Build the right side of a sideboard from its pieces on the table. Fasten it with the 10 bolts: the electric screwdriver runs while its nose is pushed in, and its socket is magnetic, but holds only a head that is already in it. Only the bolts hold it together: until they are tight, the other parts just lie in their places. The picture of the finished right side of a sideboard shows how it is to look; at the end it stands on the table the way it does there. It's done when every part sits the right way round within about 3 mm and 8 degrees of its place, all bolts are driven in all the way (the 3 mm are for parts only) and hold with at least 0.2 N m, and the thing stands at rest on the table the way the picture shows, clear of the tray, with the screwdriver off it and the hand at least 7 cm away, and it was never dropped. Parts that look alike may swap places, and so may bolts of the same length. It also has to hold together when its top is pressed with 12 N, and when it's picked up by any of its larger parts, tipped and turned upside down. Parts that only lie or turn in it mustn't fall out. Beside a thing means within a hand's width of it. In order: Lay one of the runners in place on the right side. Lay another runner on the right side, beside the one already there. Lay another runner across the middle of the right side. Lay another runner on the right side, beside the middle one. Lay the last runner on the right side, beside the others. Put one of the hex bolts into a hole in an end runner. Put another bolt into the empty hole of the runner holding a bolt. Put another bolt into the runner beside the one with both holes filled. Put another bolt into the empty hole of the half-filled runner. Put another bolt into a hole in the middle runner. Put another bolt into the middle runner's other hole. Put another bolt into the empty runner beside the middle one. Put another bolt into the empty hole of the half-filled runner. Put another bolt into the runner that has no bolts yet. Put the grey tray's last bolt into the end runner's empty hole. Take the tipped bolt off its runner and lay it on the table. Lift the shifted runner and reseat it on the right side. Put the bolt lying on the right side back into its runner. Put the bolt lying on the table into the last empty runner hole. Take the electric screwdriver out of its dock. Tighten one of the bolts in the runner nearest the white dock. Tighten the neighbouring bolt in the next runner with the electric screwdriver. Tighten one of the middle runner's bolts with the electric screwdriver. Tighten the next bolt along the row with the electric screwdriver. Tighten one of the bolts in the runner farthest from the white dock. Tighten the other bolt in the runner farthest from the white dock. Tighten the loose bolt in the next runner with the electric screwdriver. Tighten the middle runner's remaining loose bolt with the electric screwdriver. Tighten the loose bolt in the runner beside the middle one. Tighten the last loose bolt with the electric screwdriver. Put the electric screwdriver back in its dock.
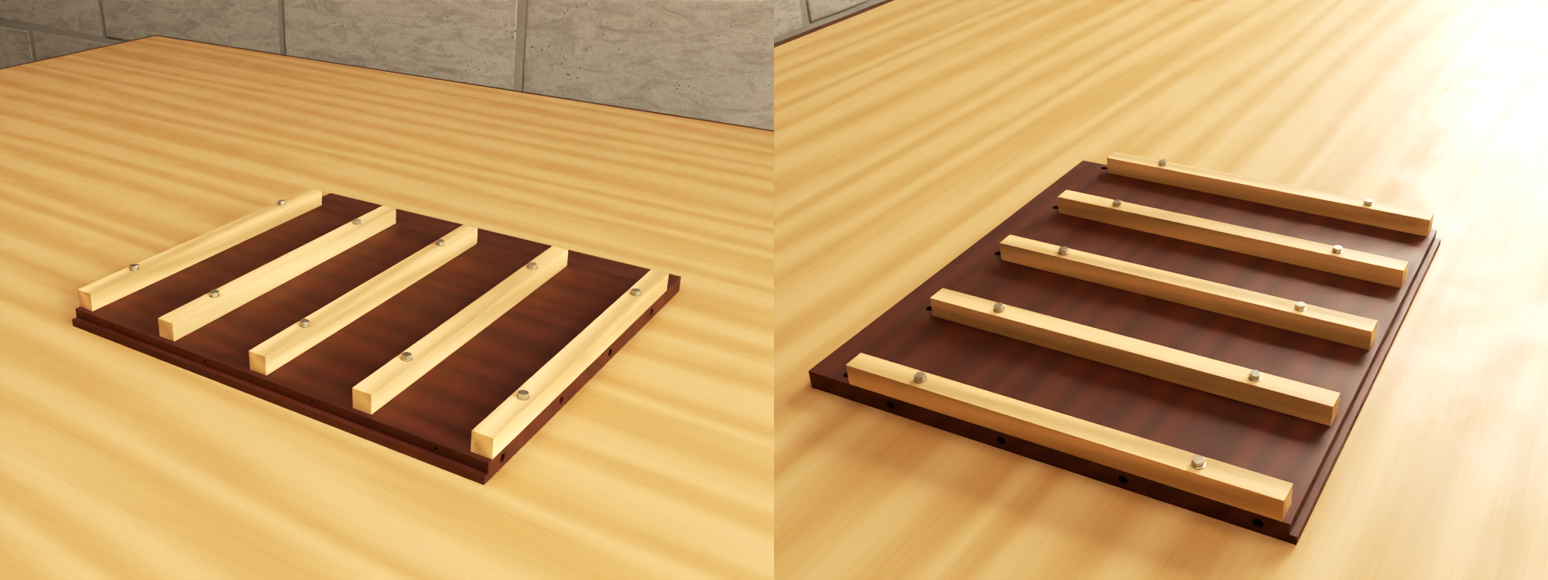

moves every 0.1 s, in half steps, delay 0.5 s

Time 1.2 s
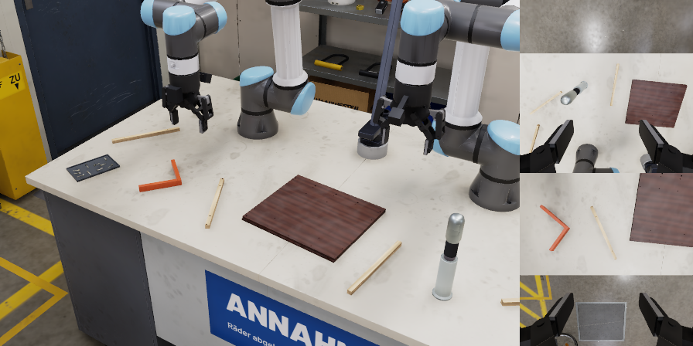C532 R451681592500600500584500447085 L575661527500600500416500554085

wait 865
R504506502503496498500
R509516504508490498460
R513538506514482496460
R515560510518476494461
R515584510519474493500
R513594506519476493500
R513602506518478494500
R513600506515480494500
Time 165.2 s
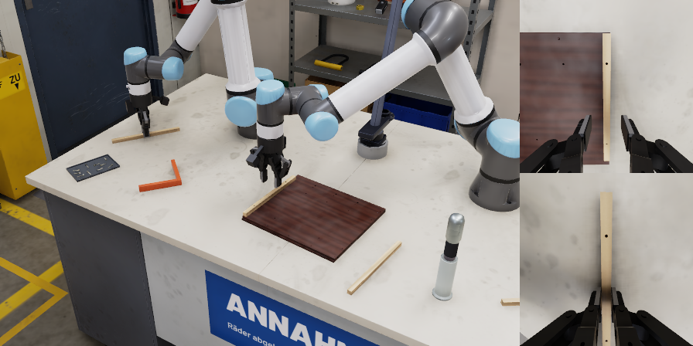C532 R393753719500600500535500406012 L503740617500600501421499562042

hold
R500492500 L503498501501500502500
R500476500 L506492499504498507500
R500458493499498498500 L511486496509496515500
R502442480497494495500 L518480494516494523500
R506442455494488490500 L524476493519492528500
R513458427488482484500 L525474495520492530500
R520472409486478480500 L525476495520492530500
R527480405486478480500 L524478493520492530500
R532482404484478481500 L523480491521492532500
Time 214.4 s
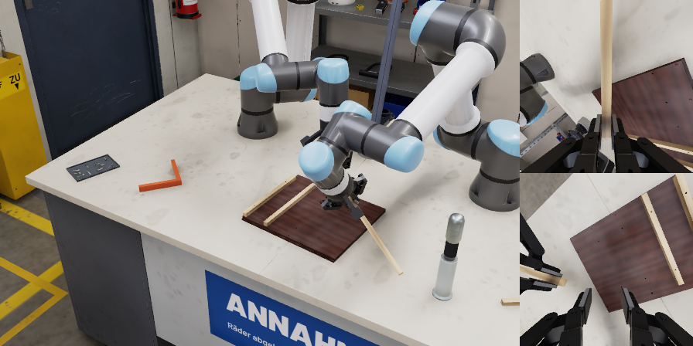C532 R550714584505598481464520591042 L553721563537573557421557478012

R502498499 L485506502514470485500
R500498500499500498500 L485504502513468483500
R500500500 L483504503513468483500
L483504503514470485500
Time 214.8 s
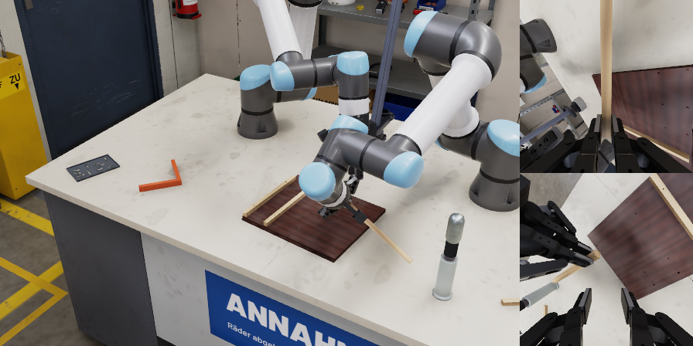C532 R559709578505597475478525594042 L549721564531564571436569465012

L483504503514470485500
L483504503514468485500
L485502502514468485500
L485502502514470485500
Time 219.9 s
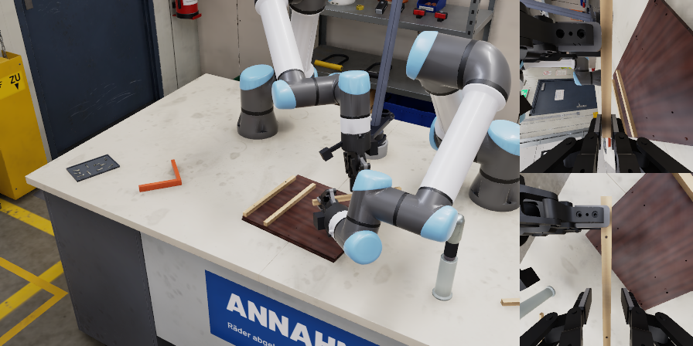C532 R559721575506597475479526594042 L536724566479526594506597475012

R500500500500500500469
hold
hold
hold
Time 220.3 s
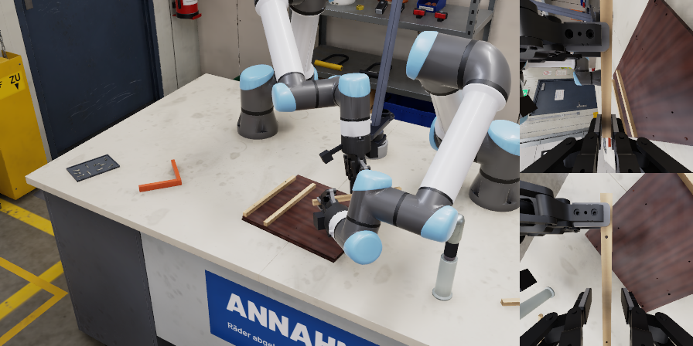C532 R560722574506597475479526594041 L536724566479526594506597475012

hold
hold
hold
hold
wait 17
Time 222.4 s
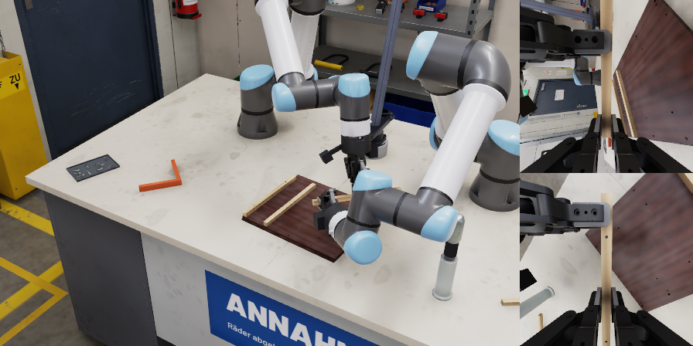C532 R560722574506597475478526594012 L536724566479526594506597475012

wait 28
L500500500500500500530
hold
hold
hold
L499498498
L503496489
L506494475
L513488460
R498500501 L523484453497500499500
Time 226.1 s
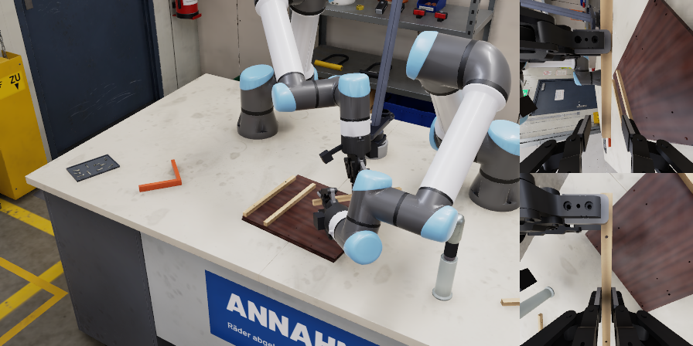C532 R560722574506597475478526594012 L536724566479526594506597475042

R492500507503494501500 L546480468489498497500
R484502512504488502500 L565478492484498496500
R471506522507480503500 L583480511478496494500
R460512531510472506500 L595484523473494493500
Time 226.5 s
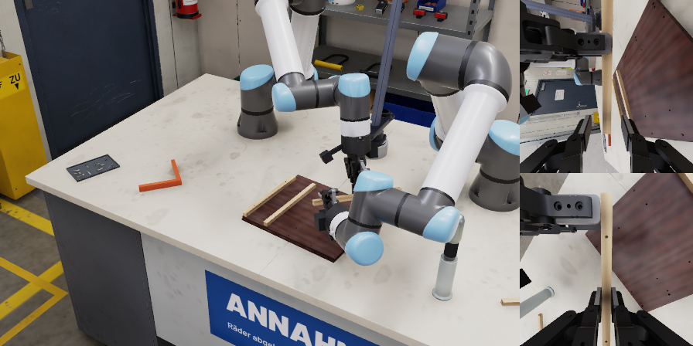C532 R560722574506597475478526594012 L537722562479526594506597475042

R456518536511468507500 L601486526468494493500
R454524537511468507500 L602490523465494493500
R454526537511466507500 L604498518465492493500
R455530534512466509500 L603504509465492493500
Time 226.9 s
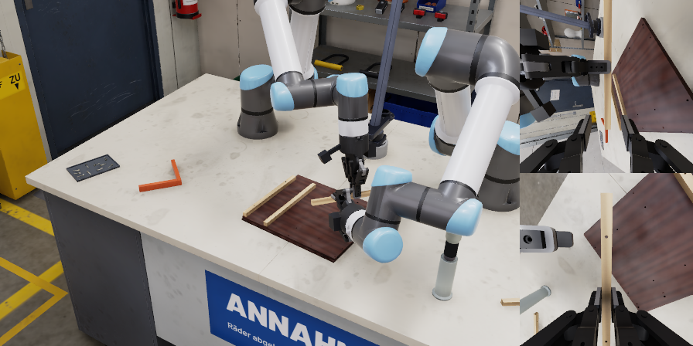C532 R557722576506597477472524593012 L548718557478534591508594467042

R453538535512468509500 L604508499465492493500
R453542535512468509500 L604512491466492494500
R456544531510470508500 L603516485468494493500
R461548528509474507500 L604518480471494494500
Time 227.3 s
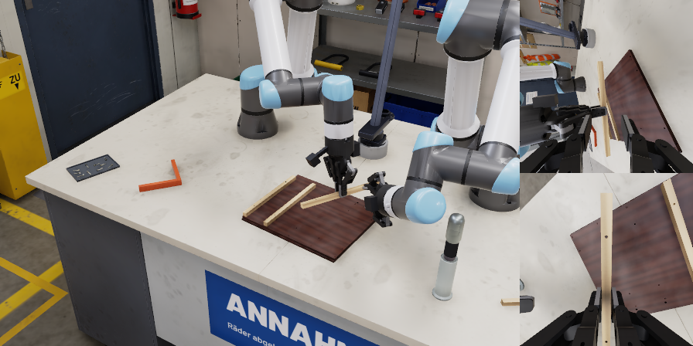C532 R547727584506599486449515585012 L570716562475555580515584447042

R474548518507482503500 L603518474474494495500
R487544510504490502500 L601516470476494495500
R496534505 L599516471479494496500
R498522501 L598516472483494494500
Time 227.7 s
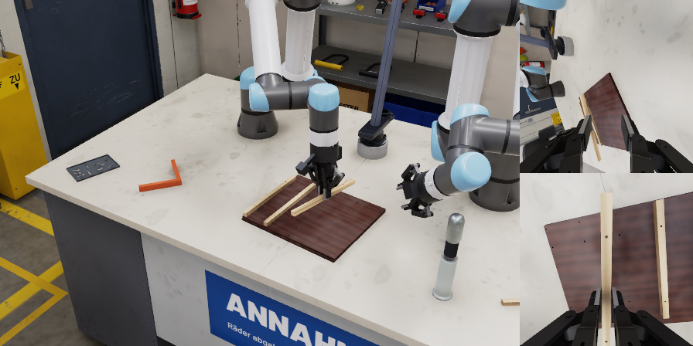C532 R537735591502600496429505570012 L593718561472572563522569431042

R499510498 L600516476484496496500
L601514477484496496500
L603514478485496495500
R500500500 L606514479486496497500
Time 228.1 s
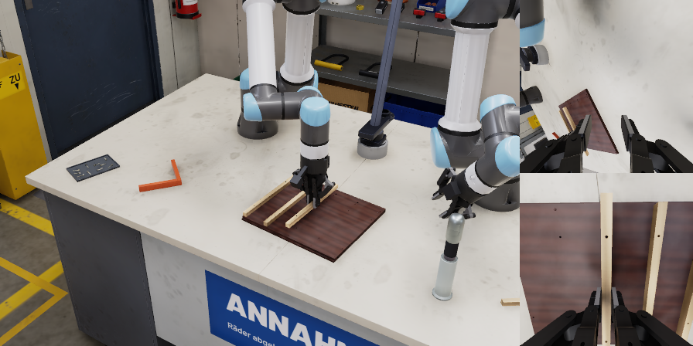C532 R532745595500600500421500561012 L615722556470583547528555421042

L606512486486496497500
L606512490488496495500
L605510496489494497500
L603510501489494497500
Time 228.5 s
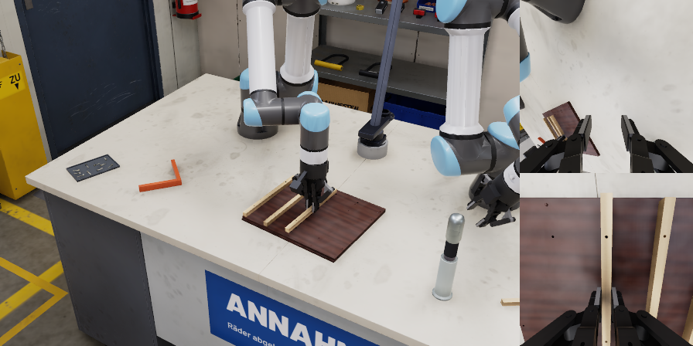C532 R532747595500600500421500561012 L637725550469588535532544416042

L603512504489496497500
L602512507489496497500
L601510514489494497500
L605510519488494495500
